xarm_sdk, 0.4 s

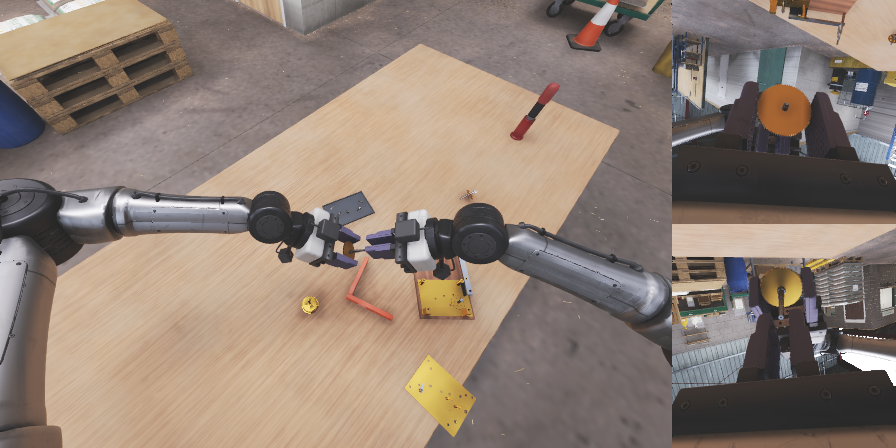R 446 -34 280, 0 84 -55, -100 0 0, 13. L 447 15 241, -1 -83 -57, 100 -1 0, 44. Base. Head 8 60. Camera 226 10 730, 50 7 -87, 14 -99 0
right.set_servo_cartesian([446.4, -33.6, 279.6, 180.0, 56.7, -90.2])
right.set_gripper_position(116)
left.set_servo_cartesian([447.5, 15.3, 240.9, -179.9, 55.6, 89.7])
left.set_gripper_position(397)
base.move(0.0, 0.0, 0.0)
head.move(8.3, 59.9)

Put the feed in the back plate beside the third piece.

right.set_servo_cartesian([446.9, -17.5, 270.5, 180.1, 56.7, -90.2])
left.set_servo_cartesian([447.6, 15.3, 241.4, -180.0, 55.6, 89.7])
left.set_gripper_position(331)
base.move(-0.1, -0.1, 0.0)
